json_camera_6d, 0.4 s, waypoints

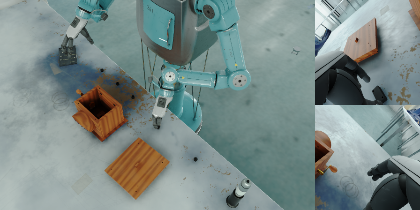R -334 -246 1147, -1 60 80, -74 54 -41, 96, tips 15 -12 123, 21 106 124, 4 106 125. L 2 74 1192, -3 64 77, 27 -73 62, 27, tips 15 -18 124, 15 -76 125, 7 -43 75. Base. Camera 1042, 1 -59 -80
{"right": {"position": [-0.334, -0.246, 1.147], "rotation": [0.675, 0.596, -0.435, -0.737, 0.538, -0.409], "gripper": 0.096, "thumb": [0.015, -0.012, 0.123], "index": [0.021, 0.106, 0.124], "middle": [0.004, 0.106, 0.125]}, "left": {"position": [0.002, 0.074, 1.192], "rotation": [-0.961, -0.229, 0.155, 0.275, -0.735, 0.620], "gripper": 0.027, "thumb": [0.015, -0.018, 0.124], "index": [0.015, -0.076, 0.125], "middle": [0.007, -0.043, 0.075]}, "base": [0.000, 0.000, 0.000]}

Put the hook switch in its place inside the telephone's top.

{"right": {"position": [-0.334, -0.246, 1.147], "rotation": [0.675, 0.596, -0.434, -0.738, 0.537, -0.409], "gripper": 0.096, "thumb": [0.015, -0.012, 0.123], "index": [0.021, 0.106, 0.124], "middle": [0.004, 0.106, 0.125]}, "left": {"position": [0.003, 0.090, 1.210], "rotation": [-0.978, -0.172, 0.118, 0.208, -0.753, 0.624], "gripper": 0.025, "thumb": [0.015, -0.021, 0.124], "index": [0.015, -0.074, 0.125], "middle": [0.007, -0.043, 0.075]}, "base": [0.000, 0.000, 0.000]}
